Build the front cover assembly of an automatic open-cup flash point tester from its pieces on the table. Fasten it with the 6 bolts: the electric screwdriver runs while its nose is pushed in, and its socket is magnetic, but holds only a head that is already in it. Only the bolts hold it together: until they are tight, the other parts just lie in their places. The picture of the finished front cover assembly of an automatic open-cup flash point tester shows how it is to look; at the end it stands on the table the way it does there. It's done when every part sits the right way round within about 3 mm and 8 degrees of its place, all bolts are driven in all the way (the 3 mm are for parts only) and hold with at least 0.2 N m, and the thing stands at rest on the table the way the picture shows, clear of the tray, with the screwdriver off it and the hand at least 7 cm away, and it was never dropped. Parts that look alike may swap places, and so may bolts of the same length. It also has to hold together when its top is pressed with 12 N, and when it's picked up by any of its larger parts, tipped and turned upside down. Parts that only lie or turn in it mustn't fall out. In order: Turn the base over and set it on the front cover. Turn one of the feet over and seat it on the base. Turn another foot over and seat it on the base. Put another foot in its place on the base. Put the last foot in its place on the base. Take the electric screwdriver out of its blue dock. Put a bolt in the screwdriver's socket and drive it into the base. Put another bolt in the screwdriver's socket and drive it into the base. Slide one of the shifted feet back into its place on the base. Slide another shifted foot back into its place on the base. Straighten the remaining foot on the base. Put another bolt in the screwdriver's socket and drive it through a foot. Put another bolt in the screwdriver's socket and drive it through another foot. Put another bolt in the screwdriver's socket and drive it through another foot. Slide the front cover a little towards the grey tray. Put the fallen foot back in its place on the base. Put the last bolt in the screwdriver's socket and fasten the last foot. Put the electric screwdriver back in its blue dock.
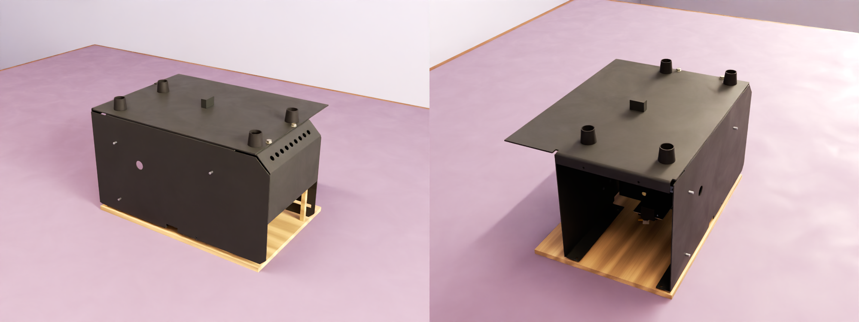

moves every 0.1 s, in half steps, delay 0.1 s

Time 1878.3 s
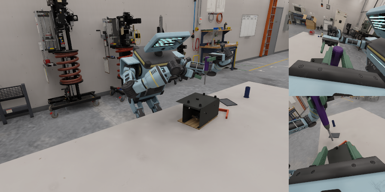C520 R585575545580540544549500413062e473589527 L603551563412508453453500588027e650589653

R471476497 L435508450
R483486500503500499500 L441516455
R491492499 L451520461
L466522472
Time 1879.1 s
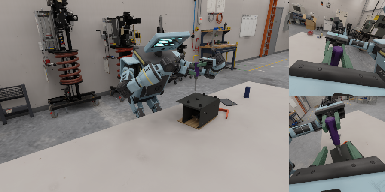C520 R578569544582537544547501412062e466588526 L583557547412508453453500588027e643592638

hold
hold
hold
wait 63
R502500501500500500497
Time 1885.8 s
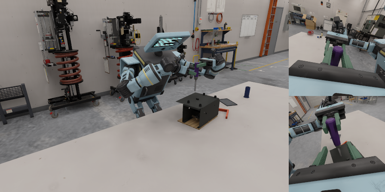C520 R578569544582537544547501412062e466588526 L583557547412508453453500588027e643592638

R505500503
R513500506500500500497
R521502512
R527502517498500499497
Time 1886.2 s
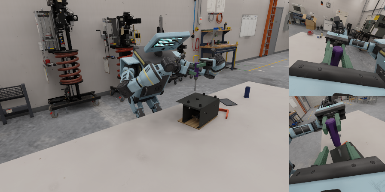C520 R579569545582537544547501412056e468588526 L583557547412508453453500588027e643592638

R529502518
R529502515500500500497
R526500515
R523498513500500500497
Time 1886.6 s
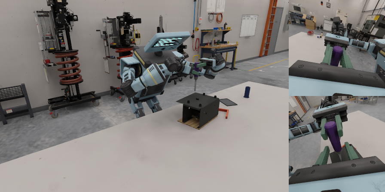C520 R585570548582537544548500412050e473587527 L583557547412508453453500588027e643592638

R519500511
R516502509
R513502506
R509500504
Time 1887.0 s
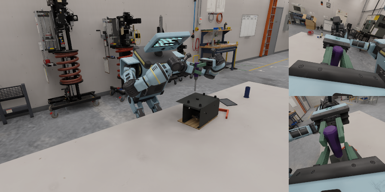C520 R590570550582537544548500412047e477587527 L583557547412508453453500588027e643592638

hold
R499498502500500500503
hold
R500500500500500500496
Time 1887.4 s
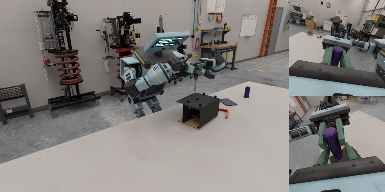C520 R591570551582537544548501412050e478586527 L583557547412508453453500588027e643592638

hold
hold
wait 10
R500498500
R500498500500500500460
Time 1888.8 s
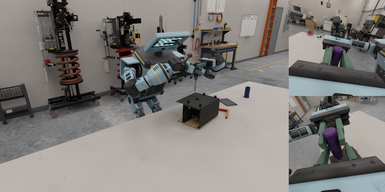C520 R591570551582537544548501412046e478587527 L583557547412508453453500588027e643592638

R500498500500500500460
R500500500500500500464
hold
hold
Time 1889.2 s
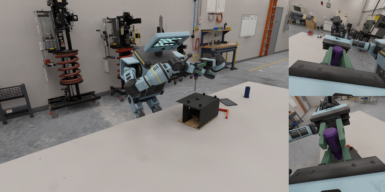C520 R591570551581537544548501412027e478586527 L583557547412508453452500588027e643592638

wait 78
L499500502500500500527
hold
R499498502
hold
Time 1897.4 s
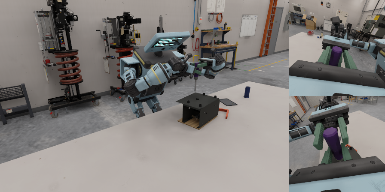C520 R591570551582537544547501412027e478586527 L583557547412508453453500588050e643592638

hold
hold
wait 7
L503500502
L508498503
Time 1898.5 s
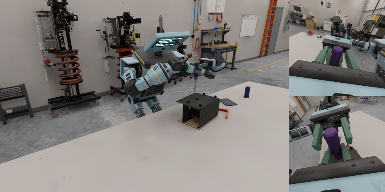C520 R591570551581537544548501412027e478586527 L583557547412508453452500588054e643592638

L516498509
L524500514
L527502517
L529500515
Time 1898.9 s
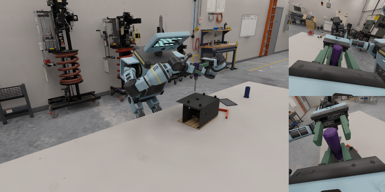C520 R591570551582537544548501412027e478586527 L586557549412508453452500588054e644592640

L524500512
L516500509
L509500504
hold
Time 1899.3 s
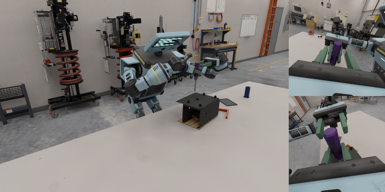C520 R591570551581537544548501412027e478586527 L591557551412508453452500588054e646593643

hold
hold
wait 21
L502502501500498500495
L509508504502492497500
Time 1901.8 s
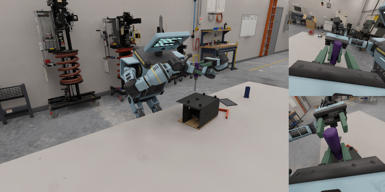C520 R591570551581537544548501412027e478586527 L592557551412508453453500588054e646593643

L520516506505482493494
L535530509508468488500
L549542514513456485495
L557548520517448483500e534458599
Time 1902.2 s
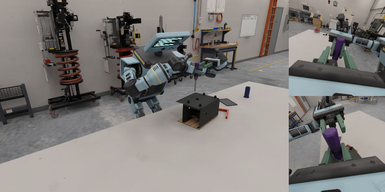C520 R591570551582537544548501412027e478586527 L595560552418513445444499583043e649592651

L560552522519444484495
L565554523520444485500
L568554525524444487495
L569554526524444490500
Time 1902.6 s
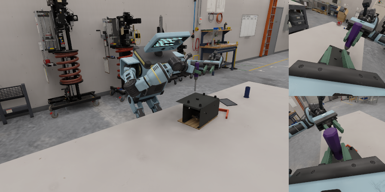C520 R591570551582537544548501412027e478587527 L609572557452532418413499550033e655582671

L568554528525442493494
L567552527525442495500
L566550528526442498495
L566552531526442501500
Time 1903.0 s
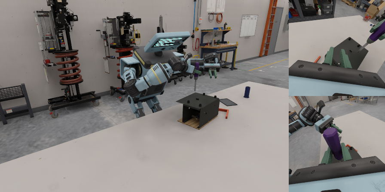C520 R591570551581537544548501412027e478586527 L624584563491550414400499510022e655578679

L564552534527442504495
L560554537527442507500e501496481
Re496494499 L558554535526442508496
L559552534524442512500
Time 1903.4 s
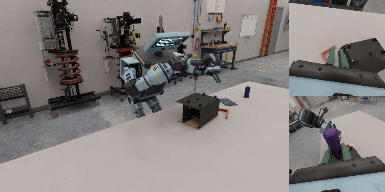C520 R591570551582537544548501412027e478587527 L637596570524566429406499467012e655578678

L558552535523442513493
L555554536522442518500
L553550536519442518500
L551552538518442520500
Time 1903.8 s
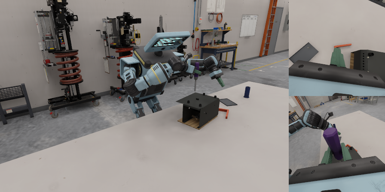C520 R591570551582537544548501412027e478586527 L650607578542579455429499430000e655578673

L550552537514444522500
L548550536511444522500
L548548536510444524500
L547548535507444525500
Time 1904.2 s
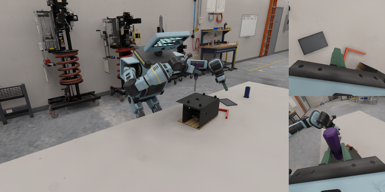C520 R591570551582537544548501412027e478586527 L660617585543588480460499408000e655581669

L547548535503444524500
L545548534500444524500e499510504
L543550532497444525500
L541550528496444524500
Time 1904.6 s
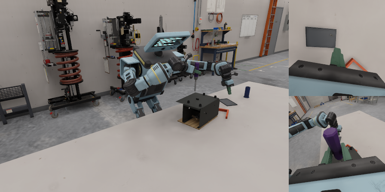C520 R591570551582537544548501412027e478586527 L671629593527596502507500400000e654585669

L539552525493444524500
L537550521490448522500
L531550519490452518500
L523546513492464512500
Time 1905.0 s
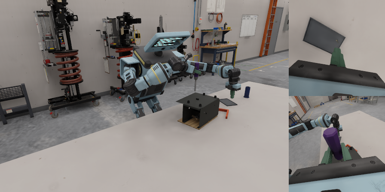C520 R591570551582537544548501412027e478586527 L680640599507600504547500412000e654589671

L513538506494478508500
L505526503497490505500
L500514500
L500506500
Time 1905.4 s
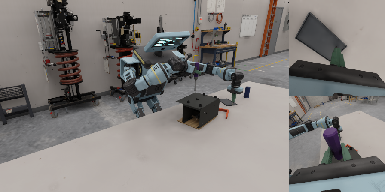C520 R591570551582537544548501412027e478586527 L683648601499600500563501423000e653592672

hold
hold
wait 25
L500502500
L500508500
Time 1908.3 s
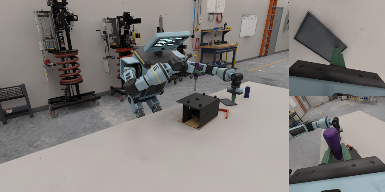C520 R591570551582537544548501412027e478586527 L683649601499600500563501423000e653592672

L500510500
L500510500
L500510500
L500508500
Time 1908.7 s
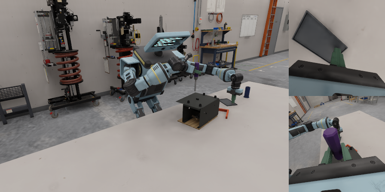C520 R591570551581537544548501412027e478586527 L683651601499600500563501423000e653593672

L500504500
L500504500
hold
R500500500 L500500500
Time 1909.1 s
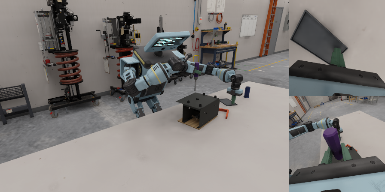C520 R591570551582537544548501412027e478586527 L683652601499600500563500423000e653593672

hold
hold
hold
hold
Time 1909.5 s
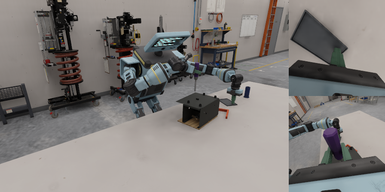C520 R591570551581537544548501412027e478586527 L683652601499600500563501423000e653593672

hold
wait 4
L499500504
L498502506
L499502509
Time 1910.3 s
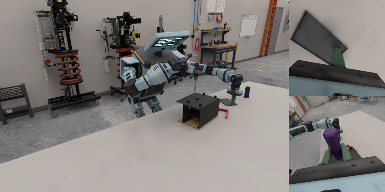C520 R591570551582537544548501412027e478586527 L683652601499600500563501422000e653593672

L498504510
L496504509
L496502509
L499502509
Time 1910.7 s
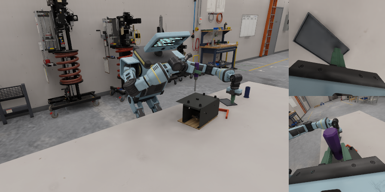C520 R591570551582537544548501412027e478586527 L683652603499600500563500423000e653593674

hold
hold
hold
hold
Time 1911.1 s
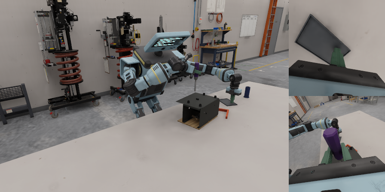C520 R591570551582537544548501412027e478586527 L683652604499600500563500423000e653593675

Le497512501
hold
hold
hold
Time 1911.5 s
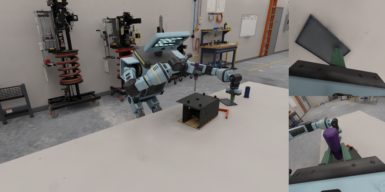C520 R591570551581537544548501412027e478586527 L683652604499600500563500423000e653594675

hold
hold
hold
L500502500500498500500
L500498500
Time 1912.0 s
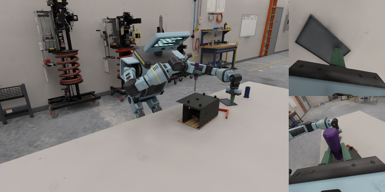C520 R591570551582537544548501412027e478586527 L683652604500600500563500423000e653594675

L498492499500496500514
L498482499499490502508
L499476497499482502509
L501476496497474501500
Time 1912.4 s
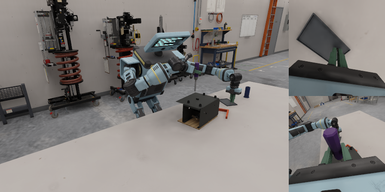C520 R591570551581537544548501412027e478586527 L682649604499600500568501426006e653594675

L500480493497468501504
L500484493498466503500
L497486491498468503500
L497494491497468501500
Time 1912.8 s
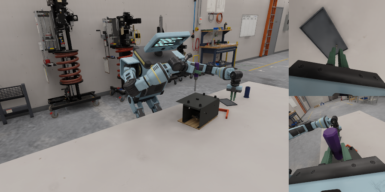C520 R591570551581537544548501412027e478586527 L682645602498600498583501444010e653593675

L497504493497470501500
L498516496497476501500
L499522497499482502500
L499520497499490502500
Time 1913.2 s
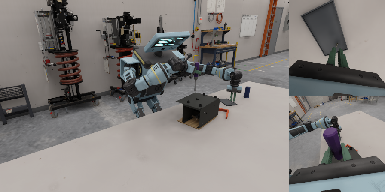C520 R591570551582537544548501412027e478586527 L682646601498600496592500461010e653594675

L500514500
L499508502
hold
hold
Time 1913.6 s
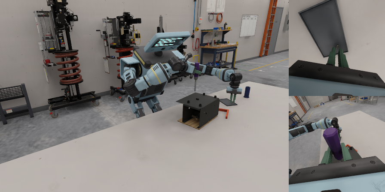C520 R591570551582537544548501412027e478586527 L682650601498600495594501465010e653595675

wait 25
L498504499
L498508499
L498510499
L498508499
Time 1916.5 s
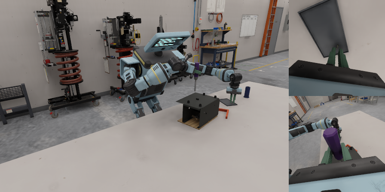C520 R591570551582537544548501412027e478586527 L681651601498600495594501465010e653596675

L498508499
L500510500
L500510500
L499506502
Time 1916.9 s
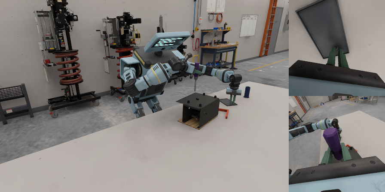C520 R591570551582537544548501412027e478586527 L681652600498600495594501465010e653596674

L499504502
L500504500
L500504500
L500506500
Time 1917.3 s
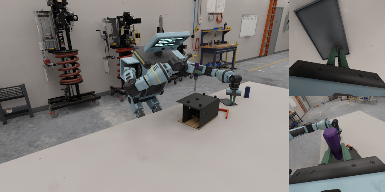C520 R591570551582537544548501412027e478586527 L681654600498600495594501465010e652597675

R500500500 L500500500
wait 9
L500500500500500500497
hold
hold
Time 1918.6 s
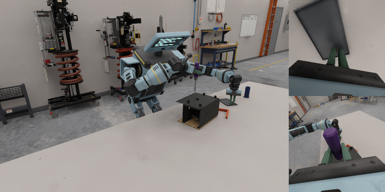C520 R591570551582537544548501412027e478586527 L681654600498600495594501465010e652597674

L500500500500500500497
hold
hold
hold
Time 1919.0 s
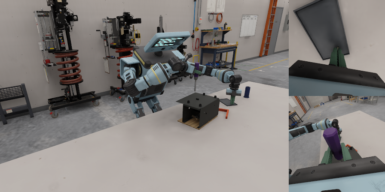C520 R591570551582537544548501412027e478586527 L681654600498600495594501465002e652597674

hold
L500500500500500500505
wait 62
R506496502500502500500 L498496499501502498500
R515492506500506500500 L498488499503506499500
R533482513500514500500 L494480498507518497500
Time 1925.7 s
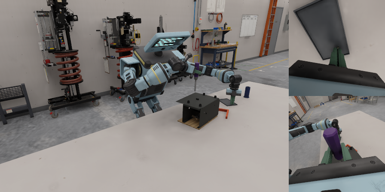C520 R591570551582537544547501412027e478586527 L681653600498600495594501465002e652597674

R551472521500522500500 L491472496512532494500
R566460528500528500500 L487468494514544490500
R576456531498532499500 L483468493516552487500
R579456530498534499500 L480472491517556485500
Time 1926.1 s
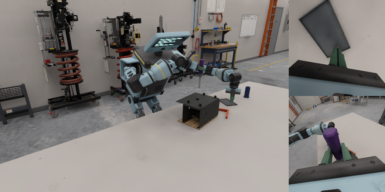C520 R602565555587538531534501406027e485578528 L679648599502600503583500445002e653594671

R576458531500534500500 L479472488517558483500
R571466527500532500500 L479472488515558481500
R565476526500530500500 L480472486511556481500
R550492520500524500500 L480472484509556480500
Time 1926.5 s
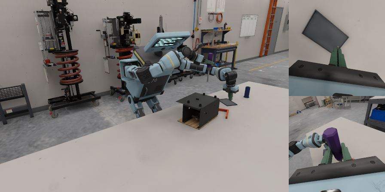C520 R618556562592538509510500401027e500565533 L675641597518598511552500414002e653592668

R533508513498516499500 L480474484508558478500
R517516504 L480472479505558479500
R506514499 L483472479502556477500
R501508498 L480474479499556477500
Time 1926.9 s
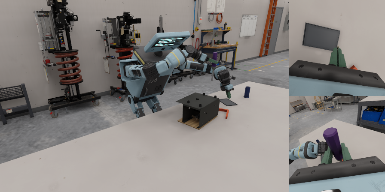C520 R626557565593538498498500400027e509563538 L671635593537593504511500401002e654589668

L476474478496558478500e505484525
L476470478495556479500
L474470477492556480500
L473472476489558480500
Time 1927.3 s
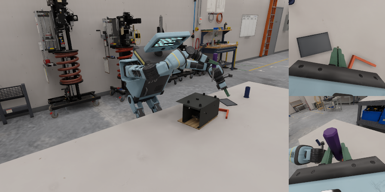C520 R626558565593538498498500400027e509564538 L666629589550585483468500405002e655586674

R500498500500502500500 L474474475488558479500
L471472475485558483500
L468470476484558484500
R500500500 L467470477480556486500
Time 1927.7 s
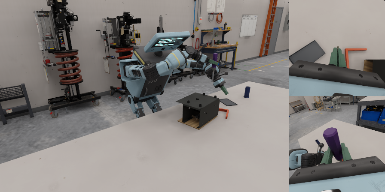C520 R626558565592538497497500400027e509564538 L660623583548575454430500428002e655585683

L465472476479558488500e495484553
L463472477480558491500
L463470477479558495500
L462472478478556497500
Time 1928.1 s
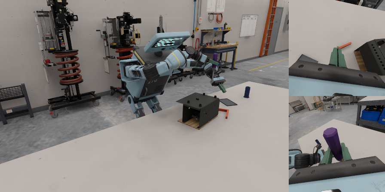C520 R627559565592538497497500400027e509564538 L652617578528562427407500464002e654583693

L465474481478552500500
L468476483480548501500e498486510
L476478486483540500500
L478480490484534501500
